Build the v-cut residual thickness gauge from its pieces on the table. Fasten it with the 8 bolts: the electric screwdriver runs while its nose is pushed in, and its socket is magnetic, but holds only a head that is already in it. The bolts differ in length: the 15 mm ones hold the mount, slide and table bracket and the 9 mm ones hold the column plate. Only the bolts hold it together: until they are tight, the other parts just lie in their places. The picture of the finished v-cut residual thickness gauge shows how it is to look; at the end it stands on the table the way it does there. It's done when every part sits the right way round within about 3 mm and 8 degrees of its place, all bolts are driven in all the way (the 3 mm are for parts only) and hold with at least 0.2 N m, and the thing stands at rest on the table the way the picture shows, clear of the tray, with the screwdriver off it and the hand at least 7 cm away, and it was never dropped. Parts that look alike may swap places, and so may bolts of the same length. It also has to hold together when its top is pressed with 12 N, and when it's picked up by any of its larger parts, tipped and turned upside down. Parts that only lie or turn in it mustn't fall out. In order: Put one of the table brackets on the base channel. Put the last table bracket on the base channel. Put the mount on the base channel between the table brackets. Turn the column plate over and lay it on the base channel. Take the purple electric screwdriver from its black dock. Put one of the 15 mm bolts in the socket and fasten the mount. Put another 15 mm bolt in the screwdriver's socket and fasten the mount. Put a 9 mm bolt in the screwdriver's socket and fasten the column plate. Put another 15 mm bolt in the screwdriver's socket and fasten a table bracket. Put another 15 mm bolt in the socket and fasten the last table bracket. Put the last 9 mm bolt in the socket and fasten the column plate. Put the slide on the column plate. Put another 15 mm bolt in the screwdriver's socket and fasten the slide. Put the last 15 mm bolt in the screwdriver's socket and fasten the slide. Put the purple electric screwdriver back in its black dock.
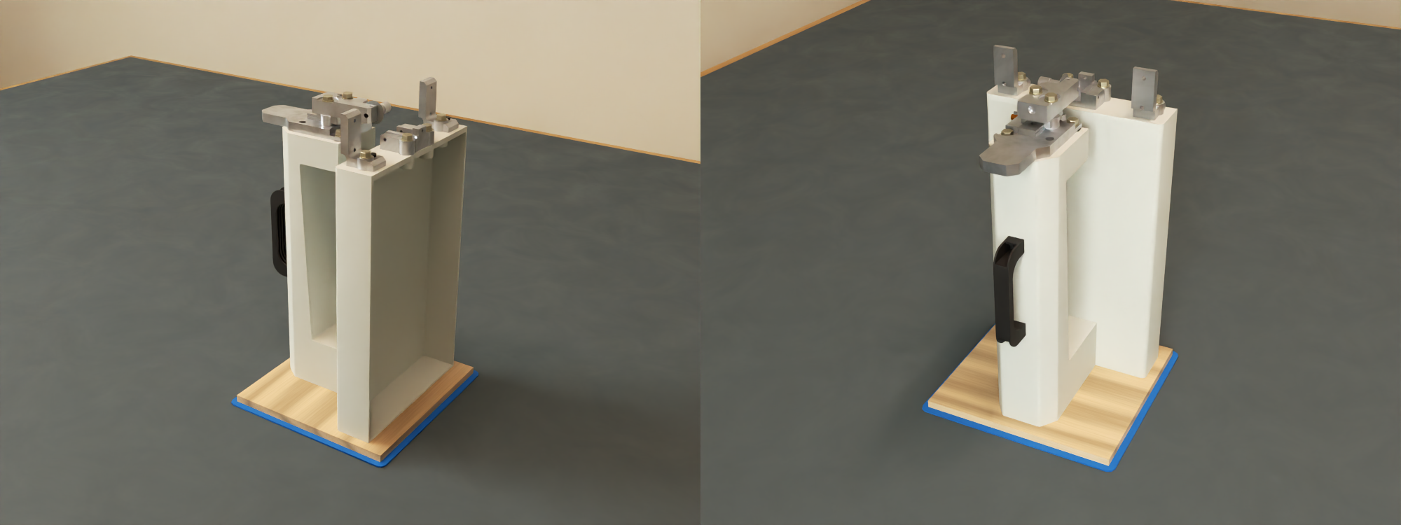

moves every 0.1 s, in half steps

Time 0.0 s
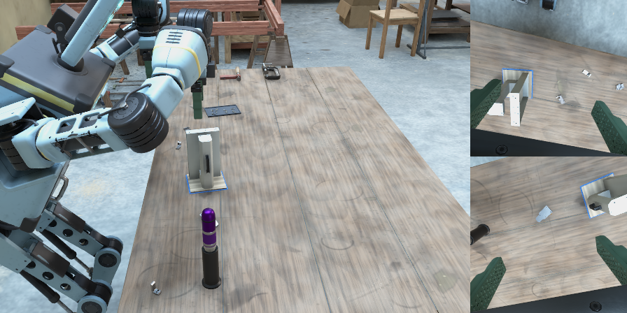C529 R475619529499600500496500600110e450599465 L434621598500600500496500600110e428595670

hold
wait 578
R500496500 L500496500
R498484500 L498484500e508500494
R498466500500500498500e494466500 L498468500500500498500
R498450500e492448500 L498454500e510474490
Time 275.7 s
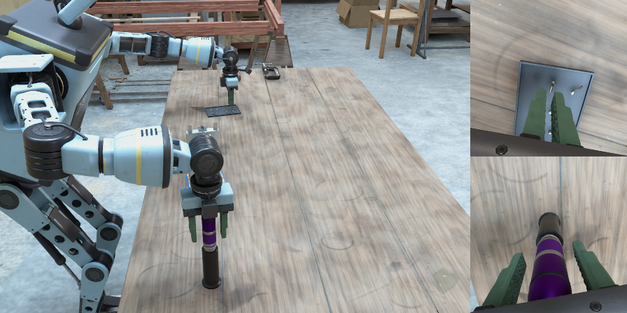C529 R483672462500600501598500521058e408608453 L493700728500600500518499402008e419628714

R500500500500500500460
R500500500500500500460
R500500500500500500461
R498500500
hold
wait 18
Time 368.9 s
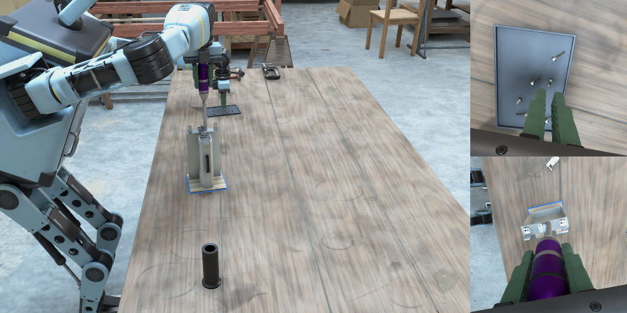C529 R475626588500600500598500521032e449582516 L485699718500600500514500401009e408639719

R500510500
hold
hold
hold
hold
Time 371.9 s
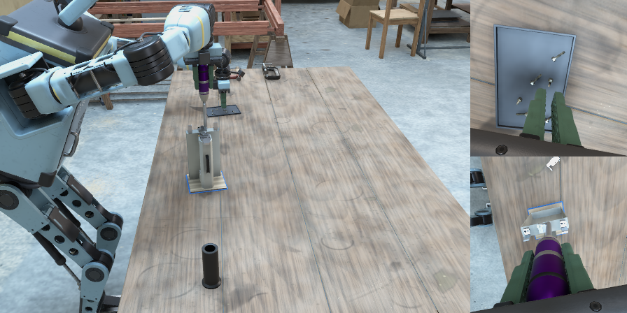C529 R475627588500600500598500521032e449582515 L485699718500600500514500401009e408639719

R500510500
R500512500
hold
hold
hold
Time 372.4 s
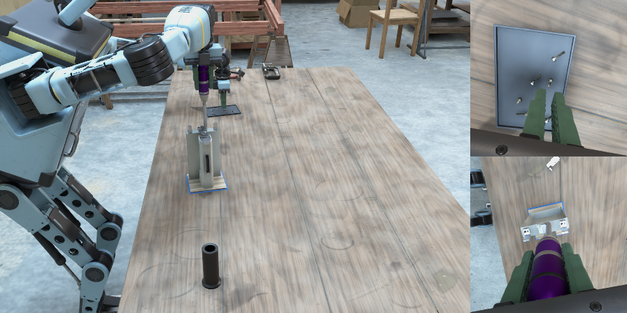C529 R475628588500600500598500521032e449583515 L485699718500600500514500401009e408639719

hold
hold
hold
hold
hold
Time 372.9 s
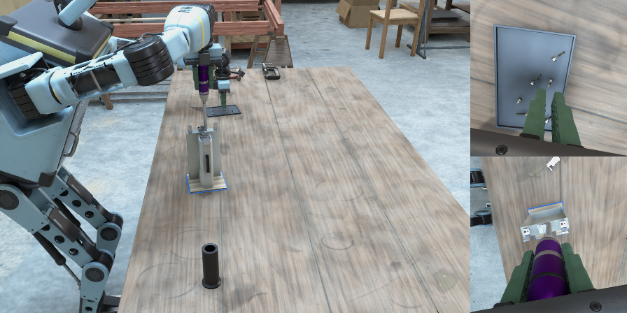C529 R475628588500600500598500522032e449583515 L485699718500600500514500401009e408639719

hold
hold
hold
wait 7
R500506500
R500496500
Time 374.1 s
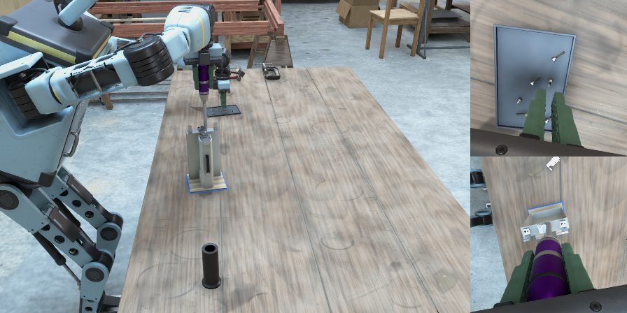C529 R475627588499600500598500521032e449583515 L485699718500600500514500401009e408639719

R500486500
R500478500
R498464502
R490458508
R481458517
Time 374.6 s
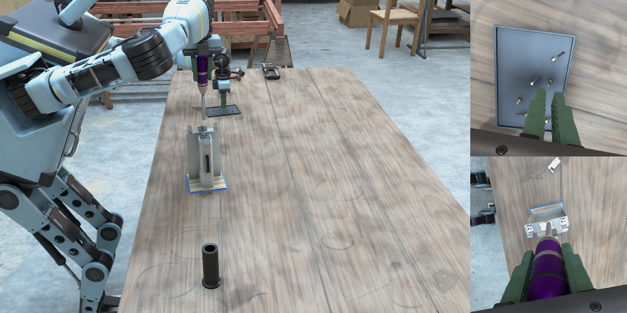C529 R473620589499600500598501521032e448579517 L486699718500600500514500401009e408639719

R471456529
R462458536
R467468535
R477480525
R490490510
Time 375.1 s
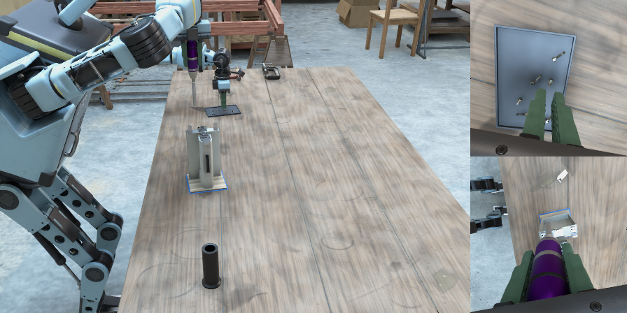C529 R466612596499600500598501521032e447574523 L485699718500600500514500401009e408639719

hold
hold
hold
hold
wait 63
L500504500
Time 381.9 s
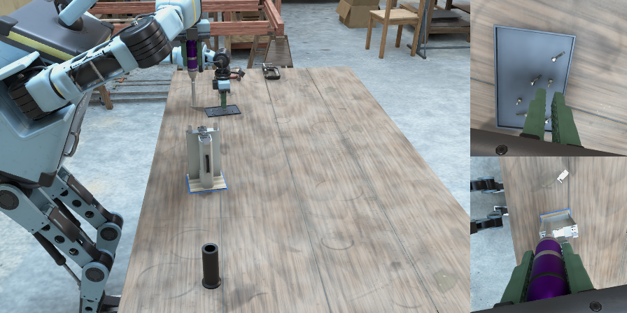C529 R466612596499600500598501521032e447574523 L486699718500600500514500401009e408639719

L500510500500502500500
L498514500
L498512500500502500500
L500512500500502500500
L500512500500502500500
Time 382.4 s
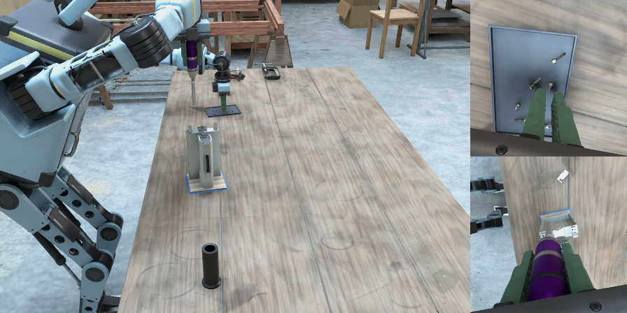C529 R466612596499600500598501521032e447574523 L485702718500600500512500401009e408640718

L498512500500502500500
L500512500
L500512500
L500512500
L500510500
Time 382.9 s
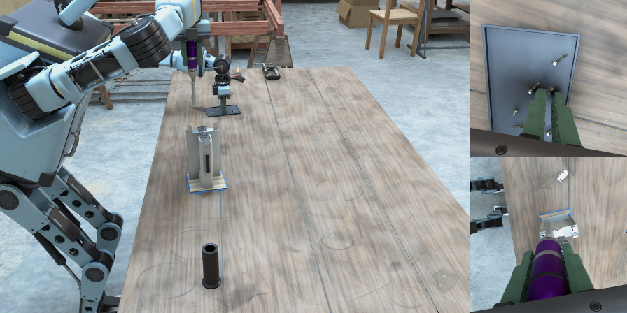C529 R466612596499600500598501521032e447574523 L485706718500600500511500401009e409641717

L500510500
hold
L500500500
hold
hold
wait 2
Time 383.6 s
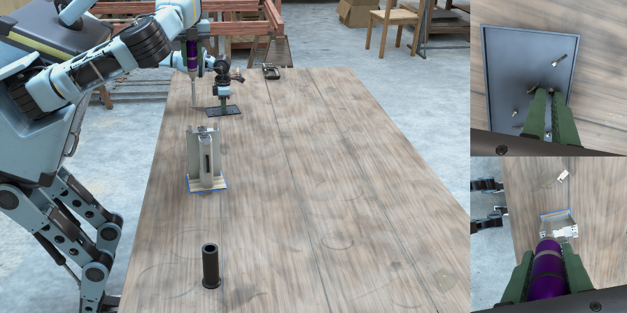C529 R466612596499600500598501521032e447574523 L485706718500600500511500401009e409641717

hold
L500500500500500500491
hold
hold
hold
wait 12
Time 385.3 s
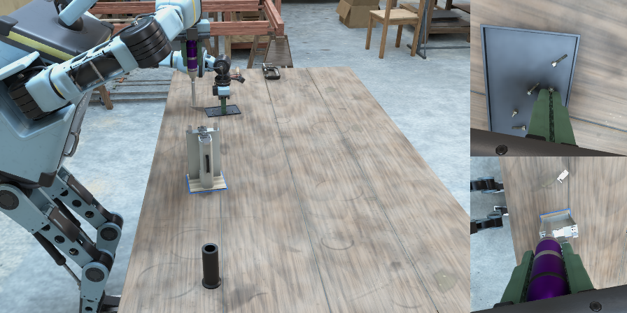C529 R466612596499600500598501521032e447574523 L485706718500600500511500401002e409641717

L500500500500500500508
L500492500
L500478500
L496470492498502498500
L493470478494504496500
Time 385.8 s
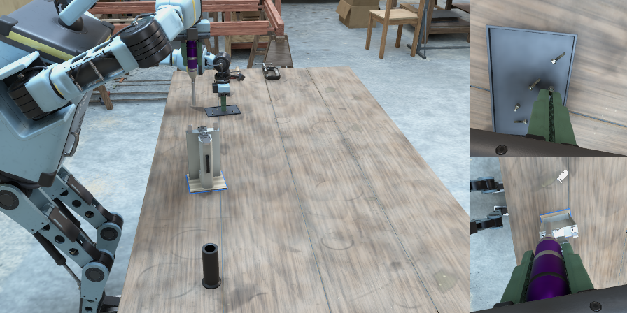C529 R466612596499600500598501521032e447574523 L485703718501600500511500401002e408640719

L488470455490508492500
L485468429485514487500
L482466409481518483500
L482464399477522481500
L482464397475524477500
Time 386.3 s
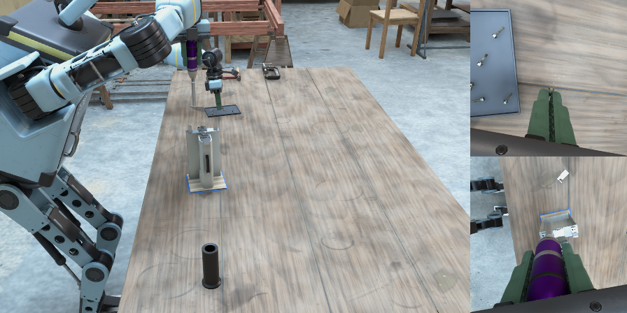C529 R466612596499600500598501521032e447574523 L481693698513598485496485401002e399639724

L482464399475524475500
L482462397475524471500
L484460395473524469500
L484460397475526467500
L486458397476526463500
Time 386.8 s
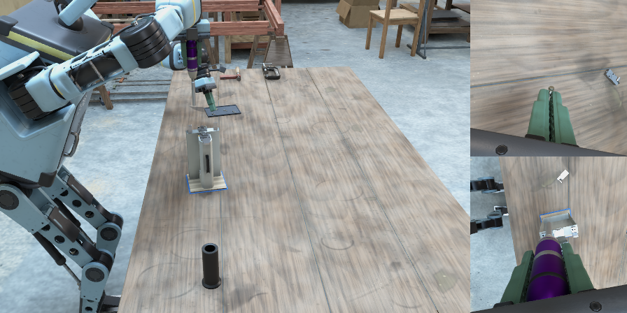C529 R466612596499600500598501521032e447574523 L477683671531586459468469410002e390639727

L484458399476522461500
L482460399478522461500
L484460399480520459500
L484458397480518459500
L482458399480516457500
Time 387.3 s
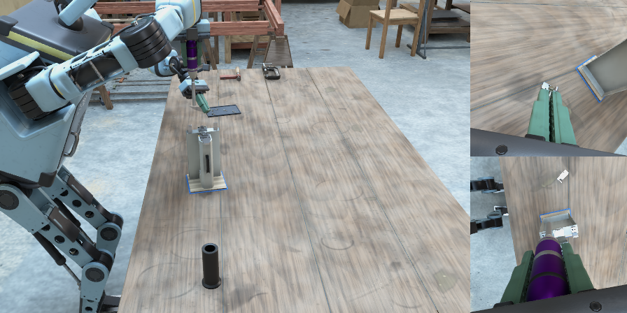C529 R466612596499600500598501521032e447574523 L472672643549561437440471425002e386644727

L482458399482516457500
L482458401484514459500e505552468
L480458403486510461500
L478458405486508461500
L478458407488506463500
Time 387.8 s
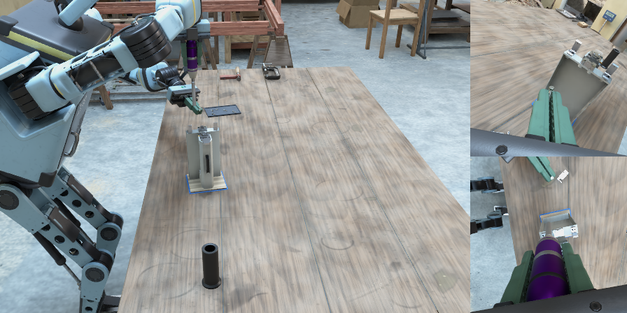C529 R466612596499600500598501521032e447574523 L467661617558530424424487436002e386660716

L484458411489506468500
L492462416491504472500
L501472430493502480500e519546433
L510484448495500488500
L511492470
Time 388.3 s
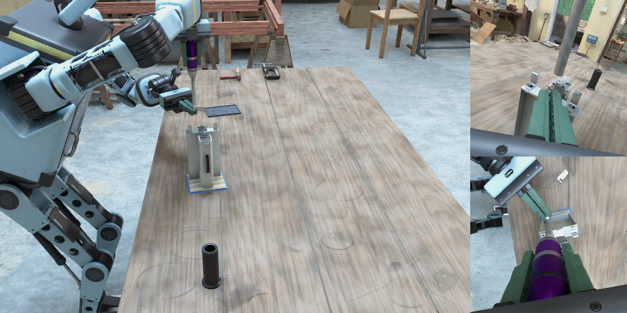C529 R466611596499600500598501521032e447574523 L465652598560512421421499439002e390675698

hold
L502498500
hold
hold
hold
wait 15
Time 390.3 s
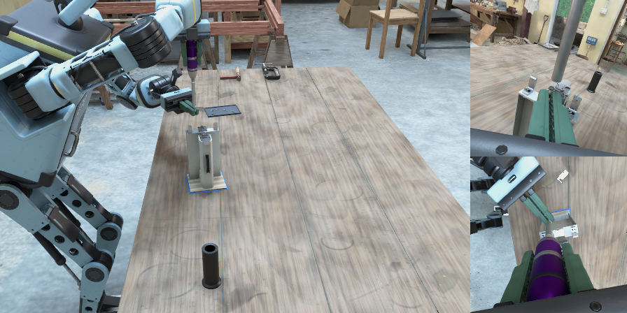C529 R466612596499600500598501521032e447574523 L467651596561510421421500439002e391675696

R500502500
R502508502
R504512502
R502510502
R500508500
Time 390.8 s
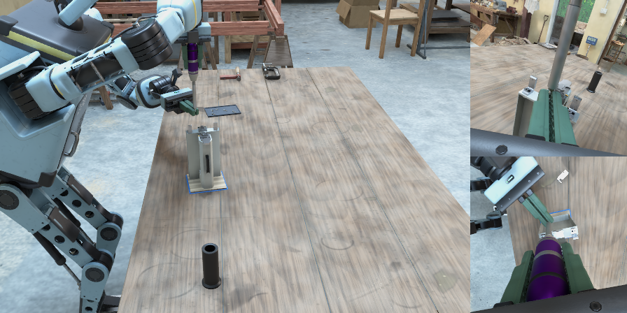C529 R466614597499600500598501521032e447575524 L467652596561511421421500439002e391675696

R500508500
R500510500
R500512500 L500496500500502498508
R498512500
R498514500 L498494500498500498500
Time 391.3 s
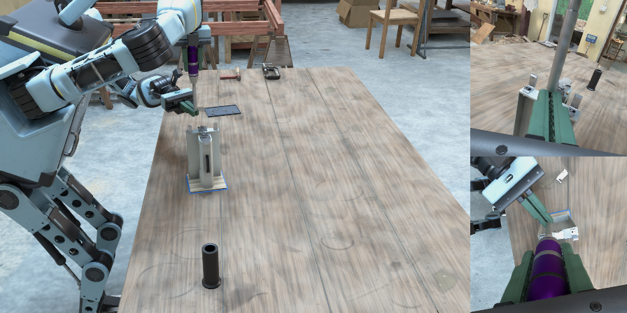C529 R466616596500600500598500521032e448576523 L467652596560512421420500440002e392675697

R498514500 L498494498
hold
R500502500
R500492502
R500490502 L500496500
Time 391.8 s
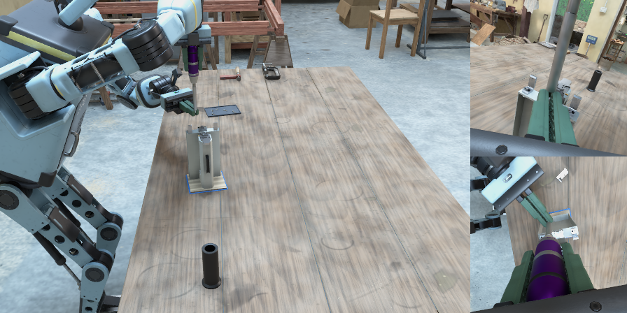C529 R467615596499600499598501521032e448576523 L467652596560511421420500439002e391675697

L500498500
L500500500
hold
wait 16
L500500500500500500514
L500500500500500500507
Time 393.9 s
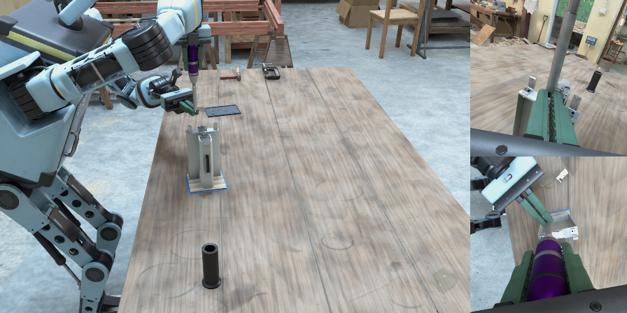C529 R467615597499600500598501521032e448576523 L467651596560510421420500439012e391675697

hold
L494500510500500500497
L483500523500500500497
L480502539498498508497
L484508551495498520500
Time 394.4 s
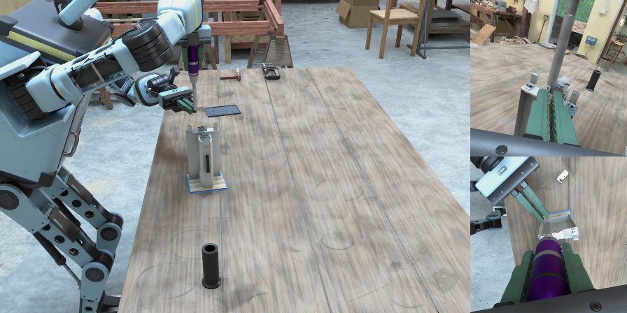C529 R467615596499600500598501521032e448576523 L464651600560511421421498439007e388673701

R502500490 L497518568490494538500e477460561
R507504474 L510528585484490557500
R510506454 L518534595481484571500
R513508436 L522536599481478577500
R515510425 L522538599481474579500e486444547
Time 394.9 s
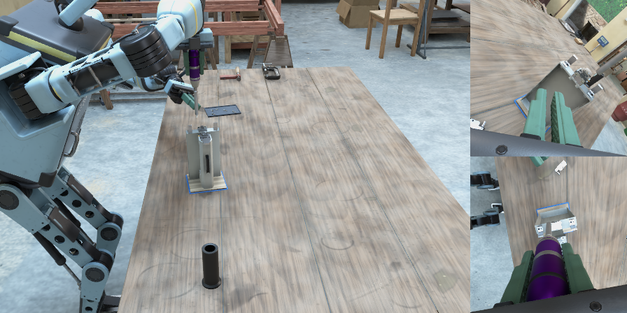C529 R468617588499600500598500521032e447578515 L466659623558532425443451435008e382660717

R517512419 L520538593481470577500
R517514425 L520536589481464575500
R515516437 L520536585483460575500
R512518458 L520532585485456573500
R507524478 L521532583487452572500
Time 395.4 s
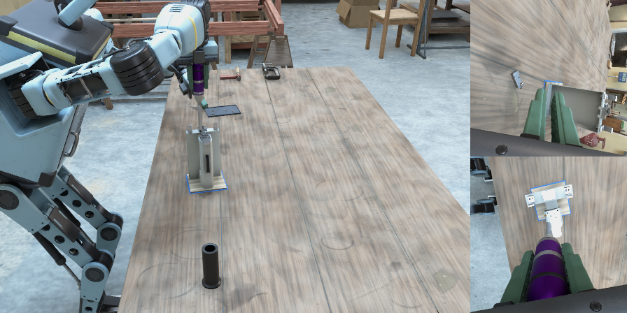C529 R472622570499600501598501521032e445583499 L472668647550558435513422439008e381651724

R504518490 L521532583489448568500
L519528583491444566500
L519528581493440564500
L519530579495438560500
L519530581498434556500
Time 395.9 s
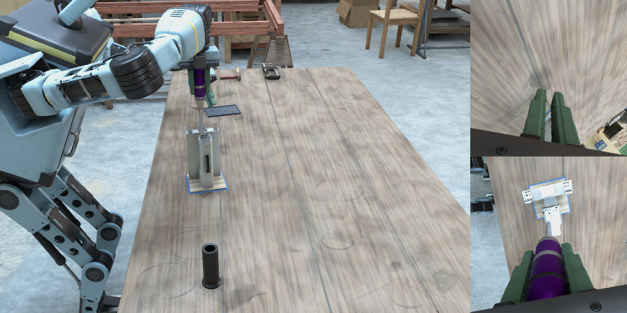C529 R473624569499600500598501521032e445584498 L477676667538578451575442467008e387647725

L516528585502432554500
L514528587504430550500
L516526589506426546500
L516528591508424542500
L518530595510424540500
